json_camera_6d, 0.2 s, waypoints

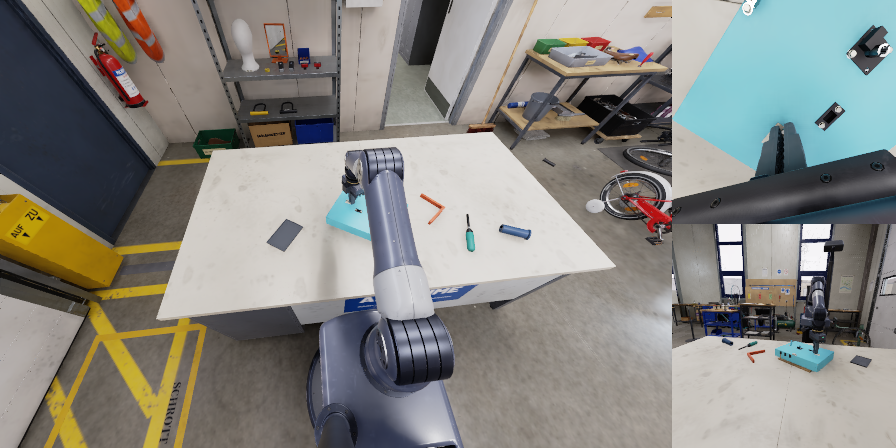R 72 -105 1016, 0 60 80, 52 68 -51, 5. Base. Head -6 54. Camera 843, 0 -59 -81
{"arm": {"position": [0.072, -0.105, 1.016], "rotation": [0.855, -0.416, 0.309, 0.518, 0.683, -0.514], "gripper": 0.005}, "base": [0.000, 0.000, 0.000], "head": [-0.103, 0.941]}

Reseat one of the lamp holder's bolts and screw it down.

{"arm": {"position": [0.073, -0.105, 1.017], "rotation": [0.989, -0.115, 0.088, 0.145, 0.794, -0.590], "gripper": 0.000}, "base": [0.000, 0.000, 0.000], "head": [-0.104, 0.941]}
